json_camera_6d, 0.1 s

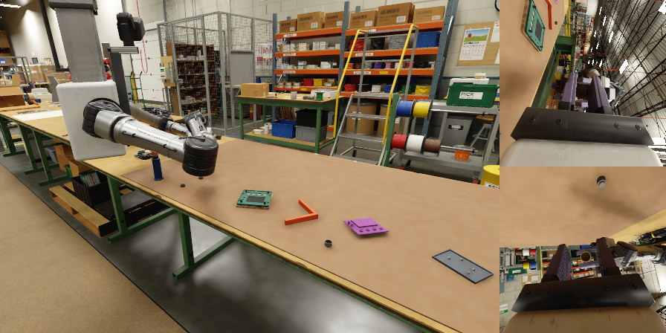R -204 -96 1248, 11 50 86, -99 -4 15, 44. L -187 -122 1324, 61 24 -75, -9 -93 -37, 22. Base. Camera 537, -2 -94 -35
{"right": {"position": [-0.204, -0.096, 1.248], "rotation": [-0.104, 0.866, -0.488, -0.988, -0.035, 0.148], "gripper": 0.044}, "left": {"position": [-0.187, -0.122, 1.324], "rotation": [0.784, -0.296, 0.546, -0.094, -0.925, -0.367], "gripper": 0.022}, "base": [0.000, 0.000, 0.000]}

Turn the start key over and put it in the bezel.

{"right": {"position": [-0.203, -0.098, 1.258], "rotation": [-0.105, 0.867, -0.487, -0.988, -0.035, 0.150], "gripper": 0.044}, "left": {"position": [-0.189, -0.127, 1.326], "rotation": [0.754, -0.253, 0.606, -0.038, -0.938, -0.344], "gripper": 0.015}, "base": [0.000, 0.000, 0.000]}
